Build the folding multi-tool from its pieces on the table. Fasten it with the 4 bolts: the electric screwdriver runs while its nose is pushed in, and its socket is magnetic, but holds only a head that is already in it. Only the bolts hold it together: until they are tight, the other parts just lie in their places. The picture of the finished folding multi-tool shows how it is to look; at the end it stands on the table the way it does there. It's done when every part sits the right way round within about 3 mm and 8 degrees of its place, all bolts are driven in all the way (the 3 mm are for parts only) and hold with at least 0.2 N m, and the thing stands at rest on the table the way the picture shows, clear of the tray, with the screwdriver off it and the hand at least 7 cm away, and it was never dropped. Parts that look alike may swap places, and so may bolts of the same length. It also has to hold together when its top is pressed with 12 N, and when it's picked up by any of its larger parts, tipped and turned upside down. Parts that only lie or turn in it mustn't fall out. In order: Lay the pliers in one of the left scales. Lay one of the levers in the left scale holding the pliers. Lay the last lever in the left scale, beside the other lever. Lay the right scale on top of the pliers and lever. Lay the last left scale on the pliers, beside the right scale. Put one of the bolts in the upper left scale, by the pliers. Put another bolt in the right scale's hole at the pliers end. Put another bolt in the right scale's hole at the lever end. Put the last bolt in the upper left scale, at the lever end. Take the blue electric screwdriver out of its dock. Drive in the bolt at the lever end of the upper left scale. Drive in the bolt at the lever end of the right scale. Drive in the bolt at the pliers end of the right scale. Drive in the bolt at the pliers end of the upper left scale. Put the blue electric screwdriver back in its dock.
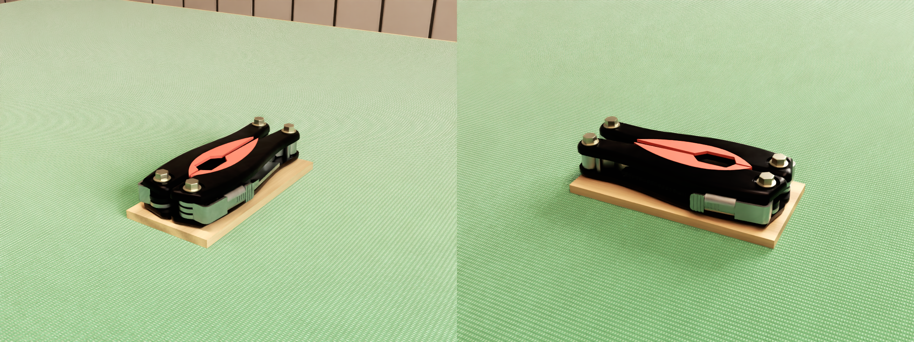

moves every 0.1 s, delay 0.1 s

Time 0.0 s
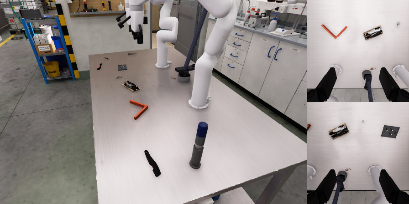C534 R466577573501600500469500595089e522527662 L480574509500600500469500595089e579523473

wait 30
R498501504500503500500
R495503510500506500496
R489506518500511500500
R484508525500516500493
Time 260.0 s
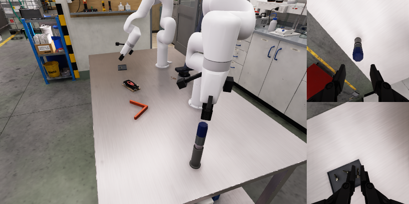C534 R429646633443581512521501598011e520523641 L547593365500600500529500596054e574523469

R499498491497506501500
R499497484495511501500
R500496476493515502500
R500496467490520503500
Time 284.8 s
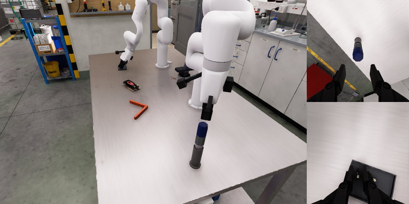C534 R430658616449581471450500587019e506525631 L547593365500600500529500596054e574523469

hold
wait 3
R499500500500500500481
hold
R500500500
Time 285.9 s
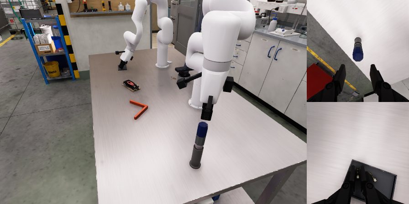C534 R430658616449581471450500587011e506525631 L547593365500600500529500596054e574523469

R500501500
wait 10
R500499500
R500496500
R499488500
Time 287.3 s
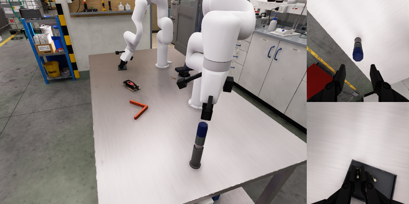C534 R430658616449581471450500587011e506525631 L547593365500600500529500596054e574523469

R499482501
R499478501
R500478500
R500482499
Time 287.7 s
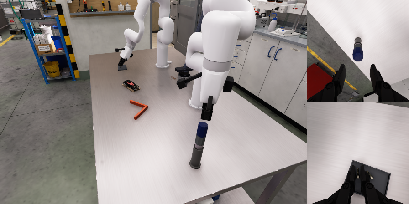C534 R430651616449581470450500587011e513523633 L547593365500600500529500596054e574523469

R501490499
R500494500
R500498500
hold
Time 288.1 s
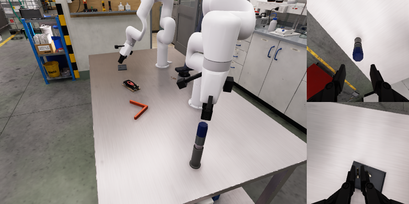C534 R430645616449581471450500587011e520523635 L547593365500600500529500596054e574523469

hold
hold
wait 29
R500500499500499500500
R501499497502495500500
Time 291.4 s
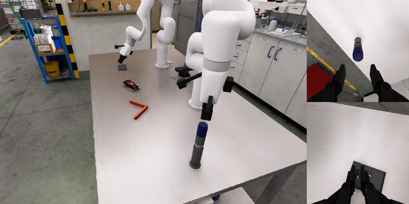C534 R430645616449581471450500587011e520523635 L547593365500600500529500596054e574523469

R502499495505490501500
R503497489509481503500
R504495484513473504500
R504492480515466505500
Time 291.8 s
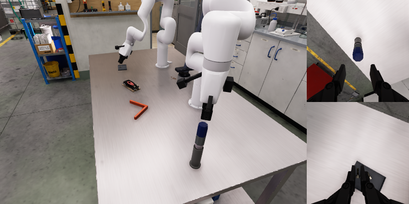C534 R431645612454583468432490573011e521523636 L547593365500600500529500596054e574523469

R505491478516461505500
R505492477516457506500
R504493478514457507500
R505495480512458507500
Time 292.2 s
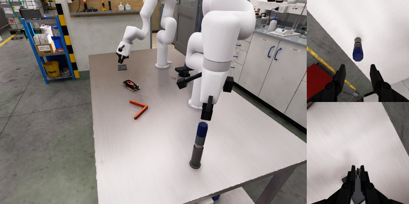C534 R433642602467588465406472517011e525523637 L547593365500600500529500596054e574523469

R504495480510459507500
R504495479509458507500
R505494478507457507500
R505495478506455507500
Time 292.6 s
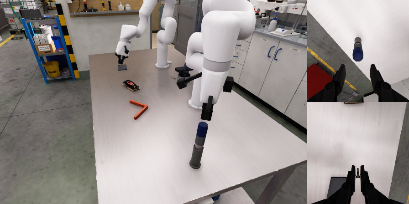C534 R435639593481591462419464454011e525523637 L547593365500600500529500596054e574523469

R505496478504454508500
R504498479502455508500
R504499479501455508500
R504499478499455508500
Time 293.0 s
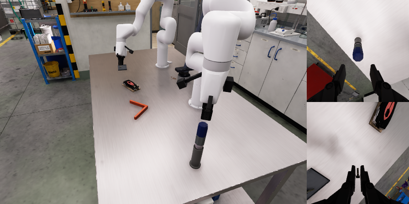C534 R437638583499592460481460410011e519523634 L547593365500600500529500596054e574523469

R503499478497455509500
R504499477495454509500
R506498477494455509500
R506498476492456509500
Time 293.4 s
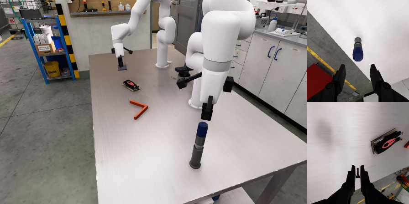C534 R439637572515590459548457423011e511524630 L547593365500600500529500596054e574523469

R505500476490457509500
R504502477488457509500
R504502478487456509500
R504502478485457509500
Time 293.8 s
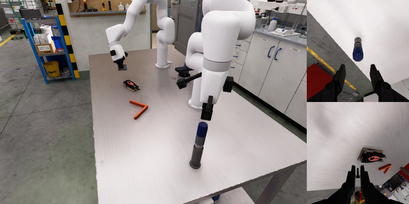C534 R441638563528587459585458470011e505525626 L547593365500600500529500596054e574523469

R504501478484459508500
R505502479483461508500
R506502479482462508500
R506504479480463508500
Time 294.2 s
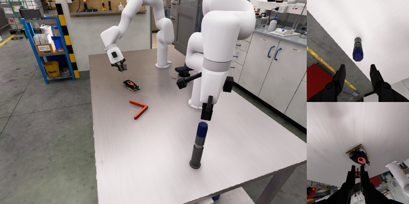C534 R443638553544581460587473541011e495530619 L547593365500600500529500596054e574523469

R505505480480464507500
R504508485483471506500
R502510489486479504500e485511490
R500512494491488502500
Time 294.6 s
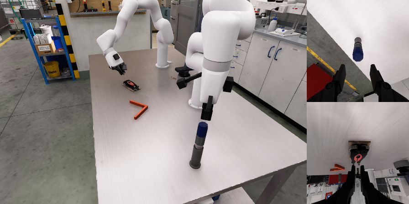C534 R445641546553575462563494577011e488534616 L547593365500600500529500596054e574523469

R500511497496494501500
R500508499
R500505500
hold
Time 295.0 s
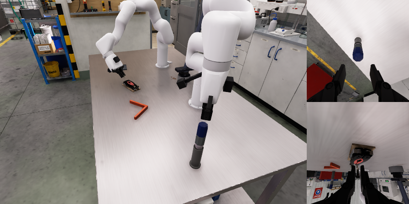C534 R445645545556574462556500583011e484537614 L547593365500600500529500596054e574523469

hold
R500500500
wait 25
R500503500
R501506500
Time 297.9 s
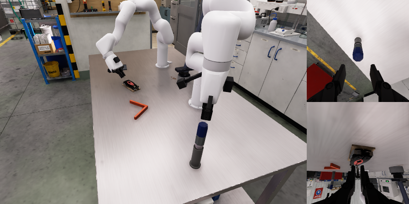C534 R445646545556574462556500583011e484537614 L547593365500600500529500596054e574523469

R502508500500499500500
R501507500
R501506500
R501506501499500500500
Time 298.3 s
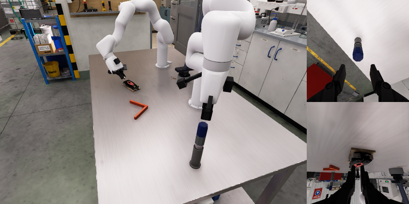C534 R445648545556574463556500583011e483538613 L547593365500600500529500596054e574523469

R501506501
R500505501
R499503500
R500503500
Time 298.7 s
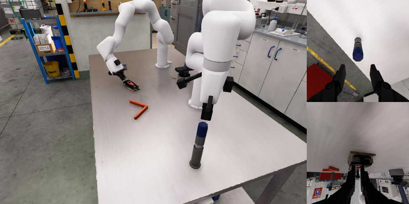C534 R446651545556574462556500583011e482539613 L547593365500600500529500596054e574523469

R500503500
hold
hold
hold
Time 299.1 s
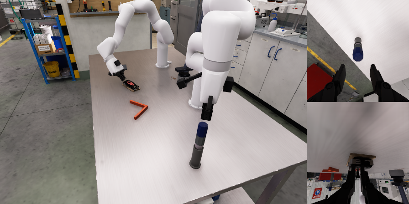C534 R446652545556574462556500583011e482539612 L547593365500600500529500596054e574523469

Re496500508
hold
hold
hold
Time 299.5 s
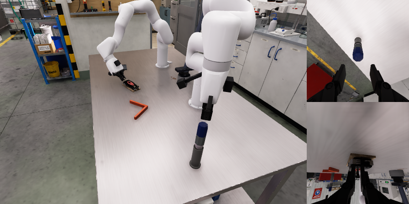C534 R446652545556574462556501583011e481539614 L547593365500600500529500596054e574523469

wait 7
R500501500
R500502500
R500502500
R499501500
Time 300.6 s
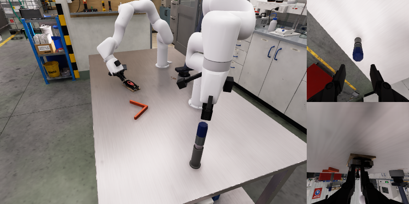C534 R446652545556574462556500583011e480540614 L547593365500600500529500596054e574523469

hold
R500501499
hold
R501501499
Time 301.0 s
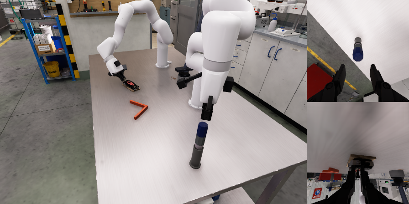C534 R445653545556574462556500583011e480540614 L547593365500600500529500596054e574523469

hold
R501501500
hold
R500500501
